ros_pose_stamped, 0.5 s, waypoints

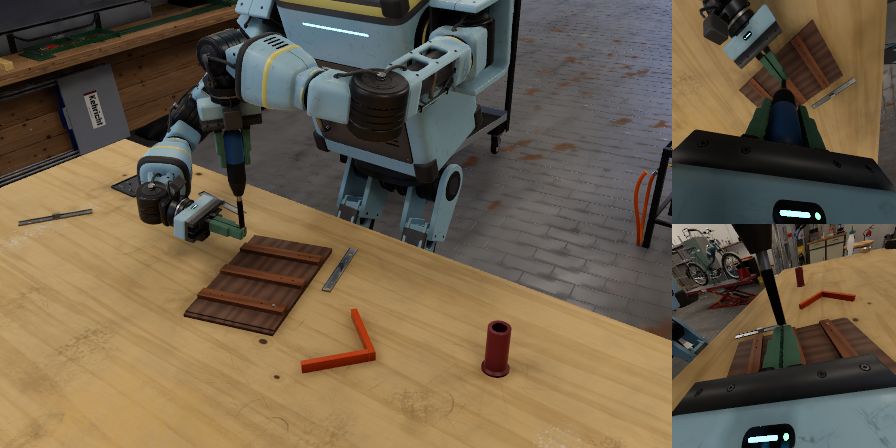R 431 -30 105, -26 96 -14, 97 26 0, 2. L 427 -22 269, 0 0 -100, -82 57 0, 35. Base. Camera 1262 930 836, -66 -56 -50, -63 78 -3
right_pose: {position: {x: 0.4307, y: -0.0298, z: 0.1054}, orientation: {x: -0.457, y: -0.599, z: -0.401, w: 0.521}}
right_gripper: {position: 0.0019}
left_pose: {position: {x: 0.4271, y: -0.0223, z: 0.2690}, orientation: {x: -0.466, y: 0.885, z: -0.001, w: 0.000}}
left_gripper: {position: 0.0354}
base: {forward: 0.0000, left: 0.0000, turn_left: 0.000}

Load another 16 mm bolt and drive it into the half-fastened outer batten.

right_pose: {position: {x: 0.4291, y: -0.0315, z: 0.1061}, orientation: {x: -0.455, y: -0.598, z: -0.403, w: 0.523}}
right_gripper: {position: 0.0000}
left_pose: {position: {x: 0.4265, y: -0.0224, z: 0.2682}, orientation: {x: -0.466, y: 0.885, z: 0.000, w: -0.002}}
left_gripper: {position: 0.0004}
